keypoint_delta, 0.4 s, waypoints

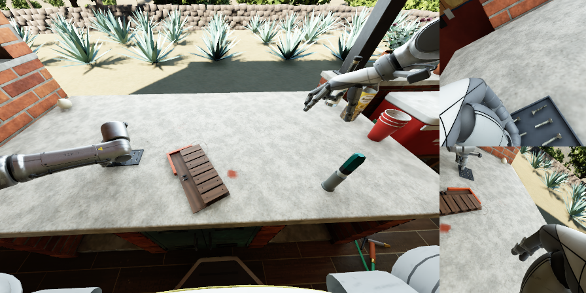R 357 273 420, 0 100 0, -79 0 61, 104, tips 9 -10 133, 26 112 135, 7 112 136, -11 43 71. L -489 547 426, -3 99 15, 99 0 17, 0, tips 18 -43 122, 20 -55 123, 7 -48 72, -11 -45 64. Base. Camera 554, 0 72 69, 100 0 0

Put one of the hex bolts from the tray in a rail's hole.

R500500500496500503503500497t500500501i500500500m500500500r500500499 L500500500504501501496501499t499496498i500502499m500500500r500501500 B500500500
